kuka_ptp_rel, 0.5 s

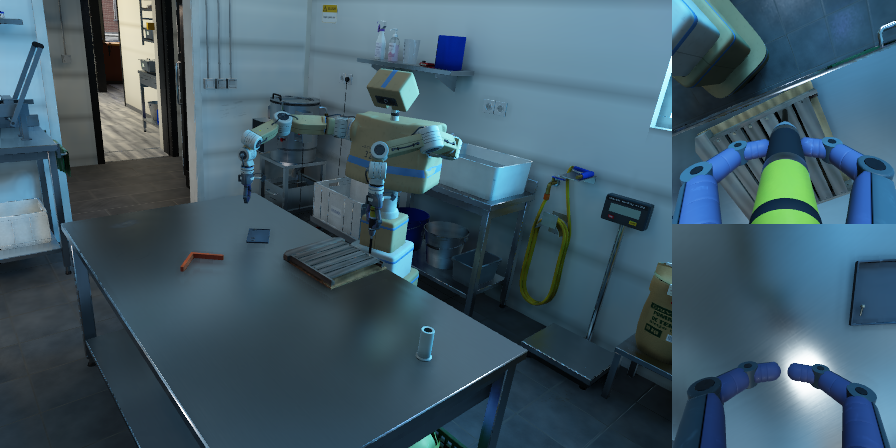R joints 99 47 -123 54 -70 20 67, 442 -520 93, 0 1 -100, 85 52 1, 6, tips 0 -11 130, 0 11 130. L joints 110 7 -121 72 -69 26 26, 467 160 162, -1 1 -100, 64 77 0, 25, tips 0 22 130, 0 -20 131. Torso joints 484. Base. Camera 2124 973 894, -80 -47 -37, -53 84 7

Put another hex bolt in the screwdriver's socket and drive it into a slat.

R: GRIP(6.0)
L: PTP_REL {A1 -0.65, A2 0.05, A3 -0.03, A4 0.11, A5 0.36, A6 -0.63, A7 0.20}
L: GRIP(10.5)
